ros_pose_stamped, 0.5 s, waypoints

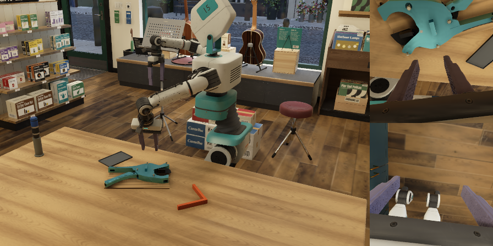R 485 -64 253, 0 0 -100, -1 -100 0, 128. L 128 593 138, 14 -36 -92, 93 36 1, 51. Base. Camera -689 1866 868, 42 -83 -37, -89 -45 1
right_pose: {position: {x: 0.4848, y: -0.0639, z: 0.2535}, orientation: {x: -1.000, y: 0.003, z: 0.000, w: 0.001}}
right_gripper: {position: 0.1280}
left_pose: {position: {x: 0.1283, y: 0.5927, z: 0.1376}, orientation: {x: 0.557, y: 0.806, z: -0.111, w: 0.166}}
left_gripper: {position: 0.0512}
base: {forward: 0.0000, left: 0.0000, turn_left: 0.000}

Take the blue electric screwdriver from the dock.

right_pose: {position: {x: 0.4850, y: -0.0637, z: 0.2534}, orientation: {x: -1.000, y: 0.003, z: 0.000, w: 0.001}}
left_pose: {position: {x: 0.2026, y: 0.6671, z: 0.2197}, orientation: {x: 0.357, y: 0.932, z: -0.021, w: 0.057}}
left_gripper: {position: 0.0552}
